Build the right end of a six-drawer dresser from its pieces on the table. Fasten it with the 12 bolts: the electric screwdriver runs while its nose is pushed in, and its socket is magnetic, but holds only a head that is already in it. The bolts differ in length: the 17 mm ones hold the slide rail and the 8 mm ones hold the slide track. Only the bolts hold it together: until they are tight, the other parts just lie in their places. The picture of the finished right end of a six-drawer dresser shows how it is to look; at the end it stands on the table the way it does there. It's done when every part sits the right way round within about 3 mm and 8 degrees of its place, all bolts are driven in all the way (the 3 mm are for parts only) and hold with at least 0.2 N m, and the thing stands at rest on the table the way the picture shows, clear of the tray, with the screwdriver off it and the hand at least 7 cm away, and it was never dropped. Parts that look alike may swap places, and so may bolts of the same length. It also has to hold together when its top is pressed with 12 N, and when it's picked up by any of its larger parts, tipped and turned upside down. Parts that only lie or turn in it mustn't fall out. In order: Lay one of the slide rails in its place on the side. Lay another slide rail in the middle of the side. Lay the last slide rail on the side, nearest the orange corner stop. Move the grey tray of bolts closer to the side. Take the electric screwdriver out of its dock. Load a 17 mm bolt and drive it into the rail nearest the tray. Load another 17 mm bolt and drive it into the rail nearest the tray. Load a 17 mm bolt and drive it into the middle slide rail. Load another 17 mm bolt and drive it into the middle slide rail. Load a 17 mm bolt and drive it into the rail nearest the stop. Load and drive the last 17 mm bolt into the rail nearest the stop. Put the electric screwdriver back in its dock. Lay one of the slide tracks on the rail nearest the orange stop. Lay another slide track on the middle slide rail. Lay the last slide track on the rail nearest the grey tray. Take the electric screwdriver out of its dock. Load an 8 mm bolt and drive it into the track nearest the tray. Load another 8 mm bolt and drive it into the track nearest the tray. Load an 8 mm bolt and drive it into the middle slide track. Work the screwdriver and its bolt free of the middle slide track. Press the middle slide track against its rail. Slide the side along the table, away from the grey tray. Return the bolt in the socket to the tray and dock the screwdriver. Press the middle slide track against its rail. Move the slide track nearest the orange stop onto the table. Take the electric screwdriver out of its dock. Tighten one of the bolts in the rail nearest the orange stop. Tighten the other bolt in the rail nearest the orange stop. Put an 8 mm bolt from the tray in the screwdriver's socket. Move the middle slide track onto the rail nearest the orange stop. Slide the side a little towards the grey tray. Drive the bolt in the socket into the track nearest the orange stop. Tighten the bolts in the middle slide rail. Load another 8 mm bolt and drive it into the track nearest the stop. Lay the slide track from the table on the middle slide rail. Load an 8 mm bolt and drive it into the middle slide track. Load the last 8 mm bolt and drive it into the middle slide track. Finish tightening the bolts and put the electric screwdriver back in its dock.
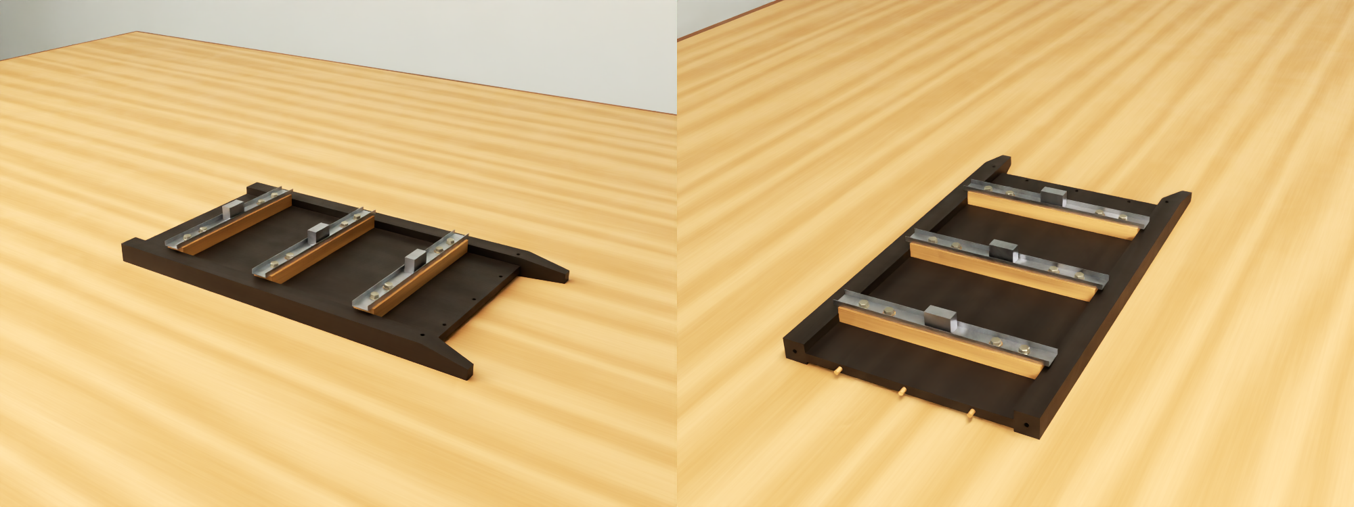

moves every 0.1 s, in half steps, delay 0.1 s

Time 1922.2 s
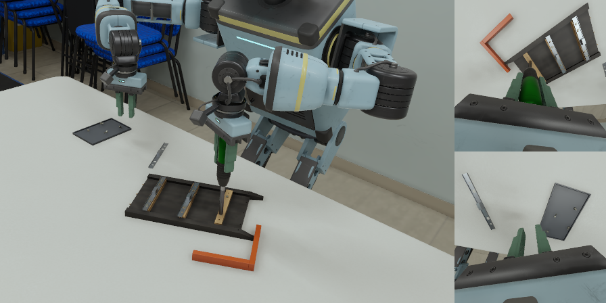C530 R434656564500600500402500519022e411594637 L505637472501600500448501585031e581584467

hold
hold
hold
hold
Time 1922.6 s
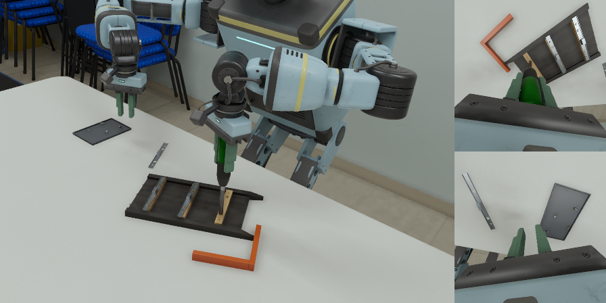C530 R434656564500600500402500519022e411594637 L505637472501600500448501585031e581584467

hold
hold
hold
hold
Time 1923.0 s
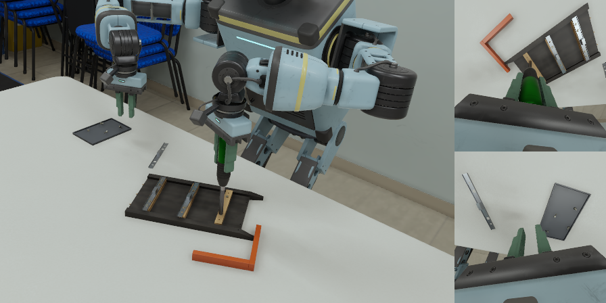C530 R434656564500600500402500519022e411594637 L505637472501600500448501585031e581584467

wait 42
L500500500
L500502500
L498502501
L498502501
L498504501501500502500
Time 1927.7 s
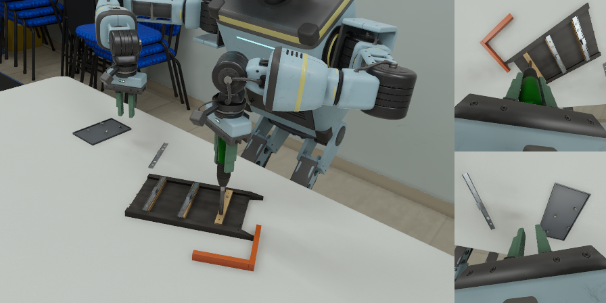C530 R434656564500600500402500519022e411594637 L505638472501600500448501585031e581585467

hold
hold
L498502501
hold
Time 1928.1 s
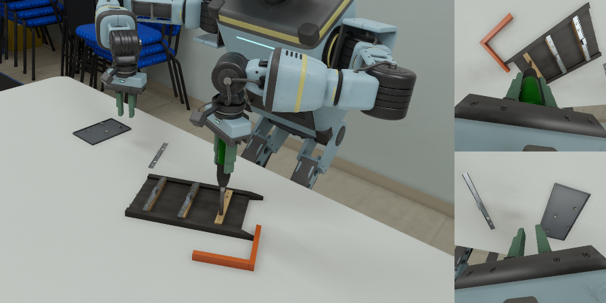C530 R434656564500600500402500519022e411594637 L505638472501600500448501585031e581585467

hold
hold
hold
hold
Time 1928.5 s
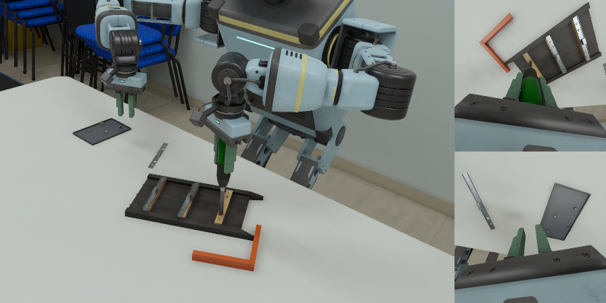C530 R434656564500600500402500519022e411594637 L505638472501600500448501585031e581585467

hold
hold
hold
hold
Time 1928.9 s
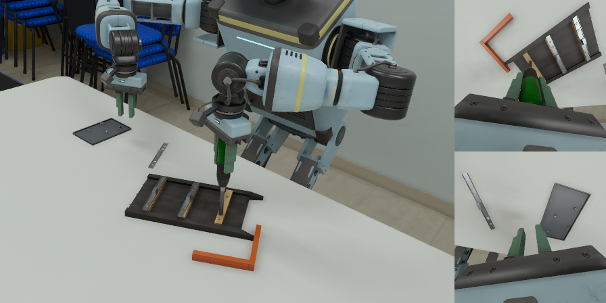C530 R434656564500600500402500519022e411594637 L505638472501600500448501585031e581585467

hold
hold
hold
hold
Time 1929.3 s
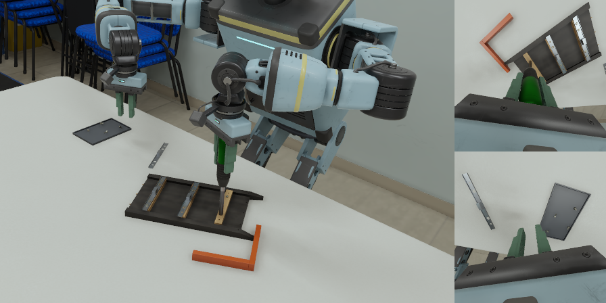C530 R434656564500600500402500519022e411594637 L505638472501600500448501585031e581585467

hold
hold
hold
hold
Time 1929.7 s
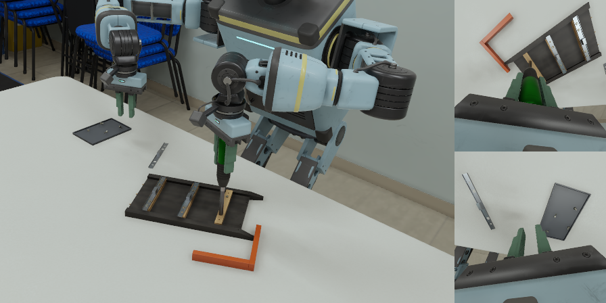C530 R434656564500600500402500519022e411594637 L505638472501600500448501585031e581585467

hold
hold
L498502501
hold
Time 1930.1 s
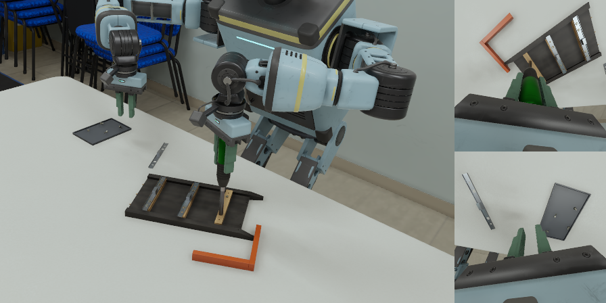C530 R434656564500600500402500519022e411594637 L505638472501600500448501585031e581585467

L498504501
hold
hold
hold
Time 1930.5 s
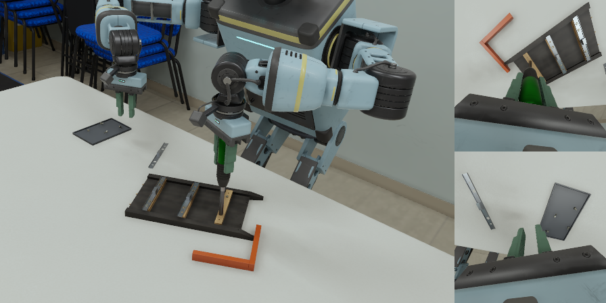C530 R434656564500600500402500519022e411594637 L505638472501600499448501585031e581585467

hold
hold
hold
hold
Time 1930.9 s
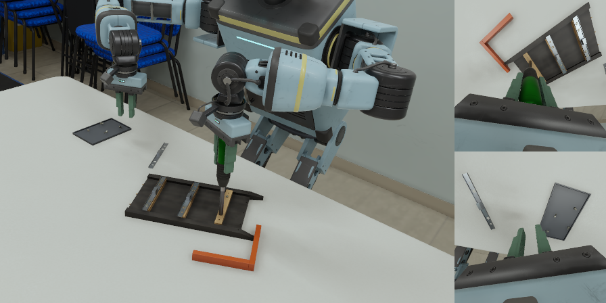C530 R434656564500600500402500519022e411594637 L505638472501600499448501585031e581585467

hold
hold
hold
hold
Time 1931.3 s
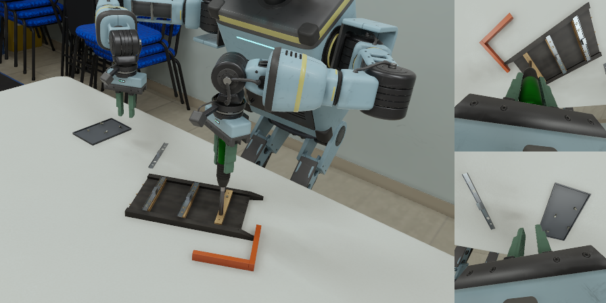C530 R434656564500600500402500519022e411594637 L505638472501600499448501585031e581585467

hold
hold
hold
hold
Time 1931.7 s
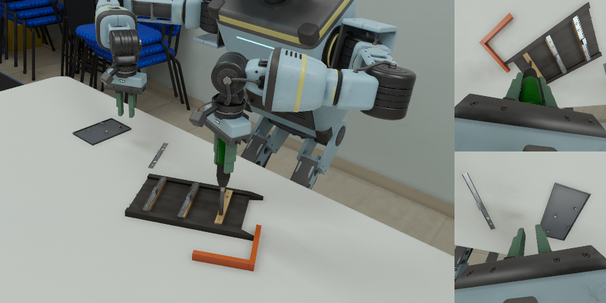C530 R434656564500600500402500519022e411594637 L505638472501600499448501585031e581585467

hold
hold
hold
hold
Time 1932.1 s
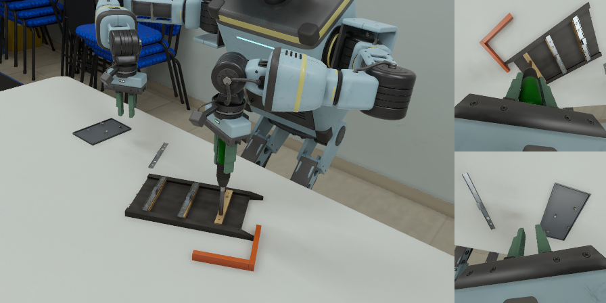C530 R434656564500600500402500519022e411594637 L505638472501600499448501585031e581585467

hold
hold
hold
hold
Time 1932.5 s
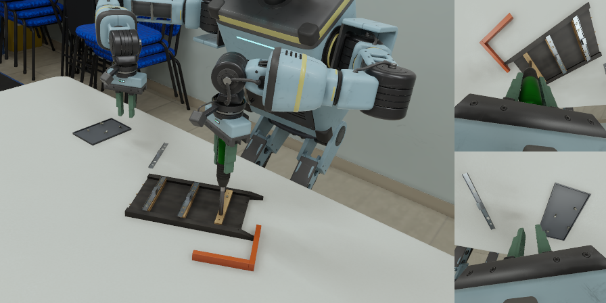C530 R434656564500600500402500519022e411594637 L505638472501600499448501585031e581585467

hold
hold
hold
hold
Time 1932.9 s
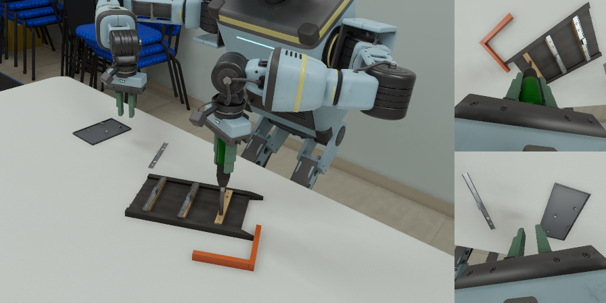C530 R434656564500600500402500519022e411594637 L505638472501600499448501585031e581585467

hold
hold
hold
hold
